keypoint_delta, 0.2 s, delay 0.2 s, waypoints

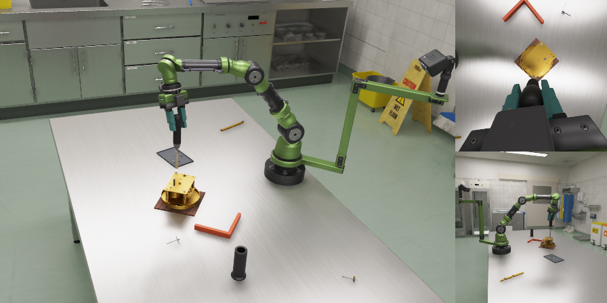R -126 787 1543, 19 96 -22, -75 0 -66, 36. Camera 1079, 3 50 87, 100 -7 0

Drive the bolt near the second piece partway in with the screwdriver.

R502491499472500474526499522
